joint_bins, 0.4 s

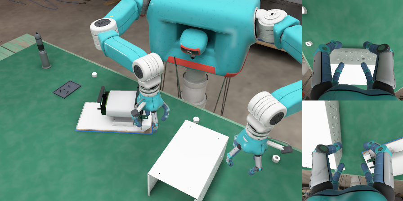R joints 89 18 -65 65 -94 93 22, 515 -1 187, 0 5 -100, -75 -66 -3, 69, tips 0 -41 123, 41 0 123, 0 41 123, -41 0 123. L joints 77 62 -70 85 -86 86 81, 526 312 166, 0 -5 -100, 74 67 -3, 70, tips 0 42 123, 41 0 123, 0 -41 123, -41 0 123. Torso joints 411. Base. Camera 1104 276 848, -68 -32 -66, -43 90 0

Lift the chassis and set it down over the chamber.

123 142 129 145 129 129 141 140 128 128 128 128 128 128 128 128 128 128 128 128 134 111 127 110 127 130 115 141 128 128 128 128 128 128 128 128 128 128 128 128 128 127 126 136
